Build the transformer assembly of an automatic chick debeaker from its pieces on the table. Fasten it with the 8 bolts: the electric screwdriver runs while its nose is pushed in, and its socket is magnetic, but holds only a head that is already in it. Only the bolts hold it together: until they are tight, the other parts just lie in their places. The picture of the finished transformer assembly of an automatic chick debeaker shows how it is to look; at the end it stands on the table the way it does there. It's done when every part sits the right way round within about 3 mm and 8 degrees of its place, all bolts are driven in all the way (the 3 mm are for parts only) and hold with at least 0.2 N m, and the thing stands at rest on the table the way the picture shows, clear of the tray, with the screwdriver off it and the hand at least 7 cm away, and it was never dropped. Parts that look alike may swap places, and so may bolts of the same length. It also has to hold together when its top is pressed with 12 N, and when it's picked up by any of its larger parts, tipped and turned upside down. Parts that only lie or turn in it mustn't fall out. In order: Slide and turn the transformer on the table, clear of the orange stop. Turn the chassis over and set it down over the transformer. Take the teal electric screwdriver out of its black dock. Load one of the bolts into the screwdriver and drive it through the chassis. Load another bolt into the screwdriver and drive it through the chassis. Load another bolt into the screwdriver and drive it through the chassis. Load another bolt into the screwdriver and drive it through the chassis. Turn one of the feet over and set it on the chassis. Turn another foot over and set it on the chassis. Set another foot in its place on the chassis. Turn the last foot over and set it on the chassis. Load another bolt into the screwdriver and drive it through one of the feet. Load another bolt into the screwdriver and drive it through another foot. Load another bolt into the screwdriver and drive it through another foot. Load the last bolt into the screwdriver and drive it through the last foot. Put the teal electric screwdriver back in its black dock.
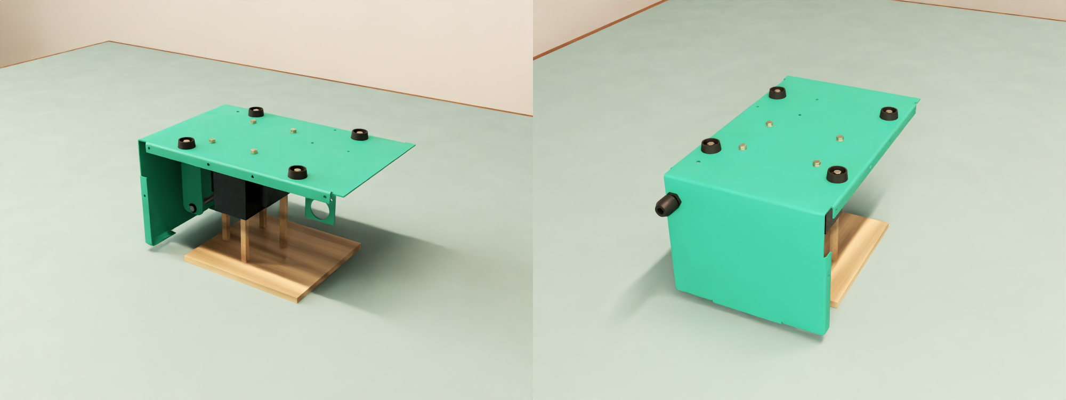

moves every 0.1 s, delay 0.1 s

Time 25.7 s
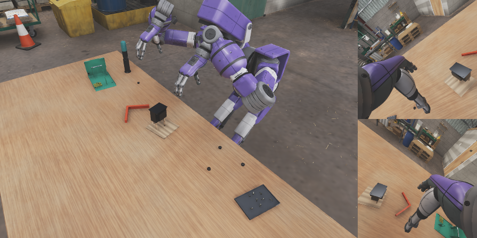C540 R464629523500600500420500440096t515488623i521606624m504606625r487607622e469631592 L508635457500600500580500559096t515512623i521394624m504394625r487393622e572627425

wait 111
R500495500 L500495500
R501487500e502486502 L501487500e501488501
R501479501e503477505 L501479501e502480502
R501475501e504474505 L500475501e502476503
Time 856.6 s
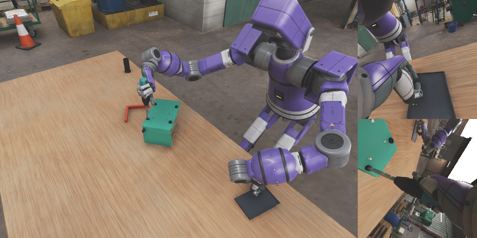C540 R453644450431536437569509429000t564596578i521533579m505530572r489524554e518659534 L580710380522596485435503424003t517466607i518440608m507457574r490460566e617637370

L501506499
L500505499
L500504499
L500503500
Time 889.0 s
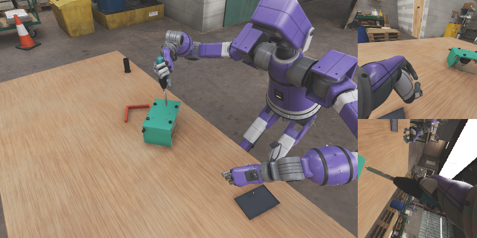C540 R470623457423538449554498416000t565596579i521532579m505530572r489524554e520640558 L550682381480579558595501531002t518465606i518441608m506456574r490460566e656634365

R493511534502483503500 L532527488487502494500
R492517534502484502500 L528529489489500496500e516496504
R492522532502487502500 L527529489489500496500
R493525529502489502500 L527528488489500496500
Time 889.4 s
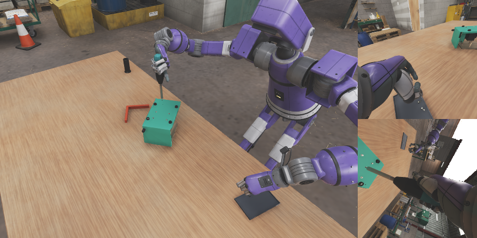C540 R468627471436535432573503432000t565596579i521532579m505530572r489524554e525640565 L564693375488590541596500528002t518465606i518441608m506456574r490460566e665632367

R494523524502491501500 L524525490491500497500
R496519519501493501500e503504502 L521520492493501497500
R498511511501496500500 L512511496496501498500
L505504499
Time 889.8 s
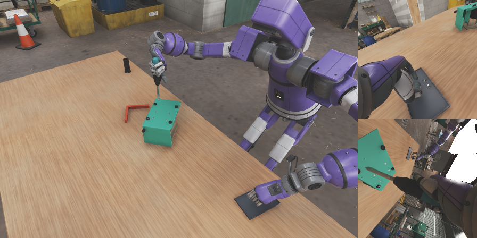C540 R466637481444533424582506443000t565596579i521532579m505530572r489524554e528644567 L574704370493596528596499528002t518465606i518441608m506456574r490460566e671631369

R500500501
hold
R500500501502500500500
hold
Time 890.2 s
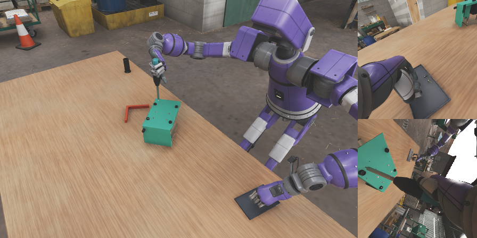C540 R466638482446534423583506444000t565596579i521532579m505530572r489524554e528644567 L576705370493596527596499528002t518465606i518441608m506456574r490460566e671631369

R501499500
hold
hold
hold
hold
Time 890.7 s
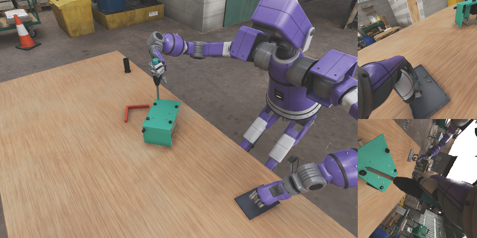C540 R466638482445534424583507444000t565596579i521532579m505530572r489524554e528644567 L576705370493596527596499528002t518465606i518441608m506456574r490460566e671631369

hold
hold
hold
hold
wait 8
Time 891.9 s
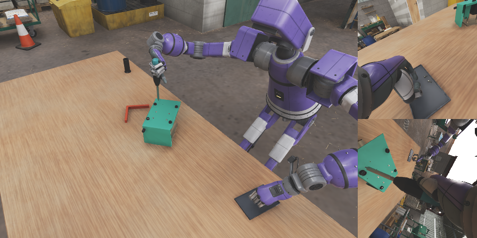C540 R466638482445534424583507444000t565596579i521532579m505530572r489524554e528644567 L576705370493596527596499528002t518465606i518441608m506456574r490460566e671631369

hold
hold
hold
hold
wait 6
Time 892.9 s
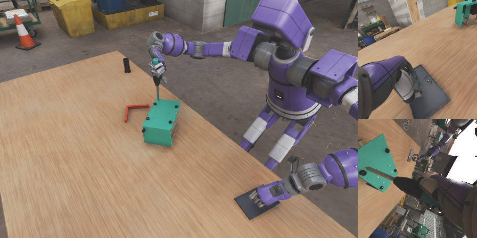C540 R466638482445534424583507444000t565596579i521532579m505530572r489524554e528644567 L576705370493596527596499528002t518465606i518441608m506456574r490460566e671631369

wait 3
R500499500
R498500498
R496500495
R495500494
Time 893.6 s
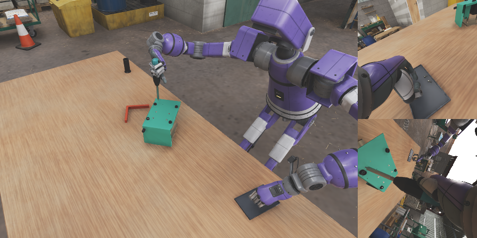C540 R465638482445534424583507444000t565596579i521532579m505530572r489524554e527644566 L576705370493596527596499528002t518465606i518441608m506456574r490460566e671631369

R495500495
R494500496
R494500496
R497501497
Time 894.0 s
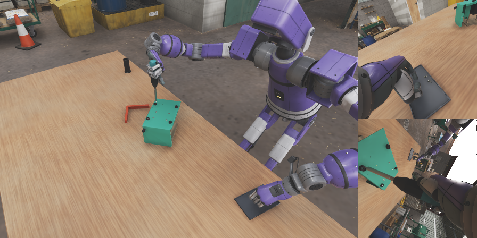C540 R463638480446534424583507444000t565596579i521532579m505530572r489524554e525645563 L576705370494596527596499528002t518465606i518441608m506456574r490460566e671631369

R499502499
R501503501
R501502501
R501501500
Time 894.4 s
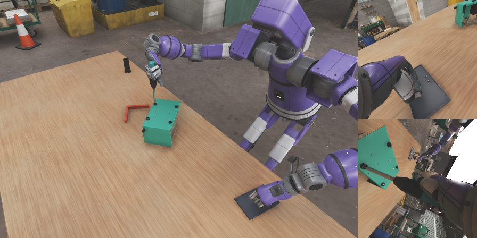C540 R462640479446534423583507444000t565596579i521532579m505530572r489524554e525645562 L576705370493596527596499528002t518465606i518441608m506456574r490460566e671631369

hold
hold
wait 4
R500500501
hold
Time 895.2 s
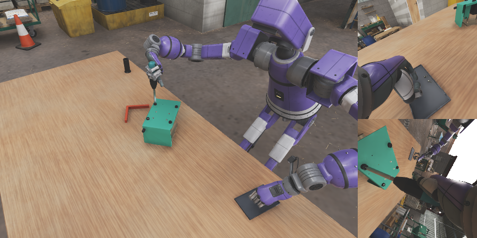C540 R462640479445534424583507444000t565596579i521532579m505530572r489524554e525646562 L576705370493596527596499528002t518465606i518441608m506456574r490460566e671631369

hold
R501499500
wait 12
R500500499
hold
R500500499
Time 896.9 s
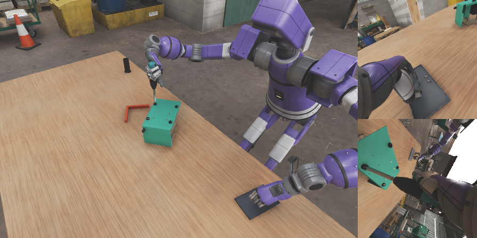C540 R462641479446534424583507444000t565596579i521532579m505530572r489524554e525646562 L576705370493596527596499528002t518465606i518441608m506456574r490460566e671631369

R500500499
R500501499
hold
R501500501
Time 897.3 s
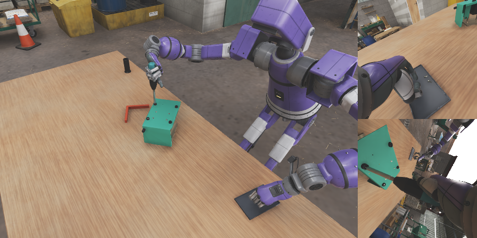C540 R461641478445534424583507444000t565596579i521532579m505530572r489524554e525646561 L576705370493596527596499528002t518465606i518441608m506456574r490460566e671631369

R502500502
R502500502
R501501502
R501502501
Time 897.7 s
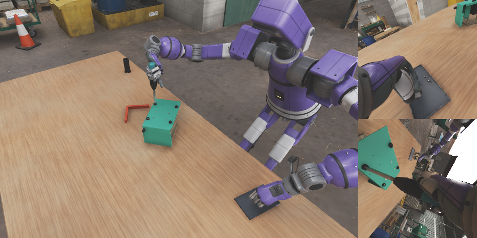C540 R462641479445534424583507444000t565596579i521532579m505530572r489524554e525646562 L576705370493596527596499528002t518465606i518441608m506456574r490460566e671631369

hold
hold
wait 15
R500500500
R500501500
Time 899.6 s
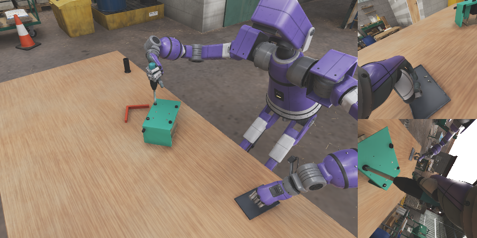C540 R462642479445534424583507444000t565596579i521532579m505530572r489524554e525646562 L576705370493596527596499528002t518465606i518441608m506456574r490460566e671631369

R500502499
R499501499
hold
R498501500
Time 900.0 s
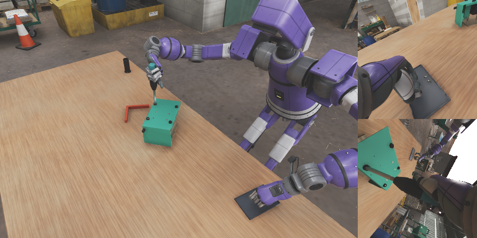C540 R462642478446535424583507444000t565596579i521532579m505530572r489524554e525646562 L576705370493596527596499528002t518465606i518441608m506456574r490460566e671631369

R498501501
hold
hold
hold
R502501498
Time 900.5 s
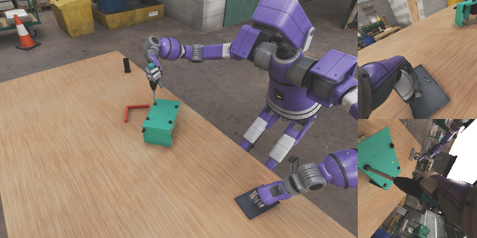C540 R461642479446535424583507444000t564596579i521532579m505530572r489524554e525646561 L576705370493596527596499528002t518465606i518441608m506456574r490460566e671631369

R503501497
R502500498m500501493
R502500499i501500492
R501501499
